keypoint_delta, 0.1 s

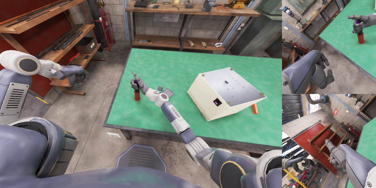R -87 434 384, -98 -12 -14, -11 -18 98, 0, tips 65 95 80, 22 34 63, 6 31 58, -11 27 52, -28 40 70. L -314 391 347, 0 100 0, -39 0 -92, 6, tips 18 -32 106, 18 -62 108, 6 -43 74, -10 -40 66, -21 -39 59. Base. Camera 1383, 0 82 58, 100 0 0

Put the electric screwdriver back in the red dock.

R500504499500502500500502500t499500500i500501498m500502499r500501499l500500499 L500500500499500496502500504t499500500i500500500m500500500r500499500l500500500 B500500500
